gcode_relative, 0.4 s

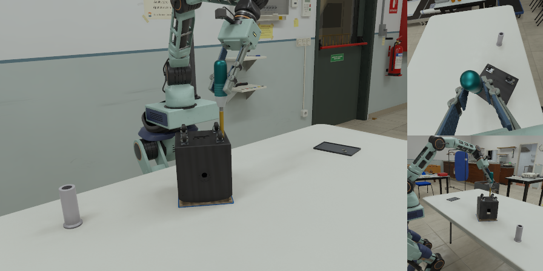R 630 -237 1084, 14 -56 -82, -97 -26 1, 35. Base. Camera 1351 -810 1216, -79 55 -28, 59 81 -5

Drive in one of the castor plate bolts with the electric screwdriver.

G91 G1 X-0.2 Y-0.2 Z-4.9 A0.0 B0.0 C0.0 S25.0
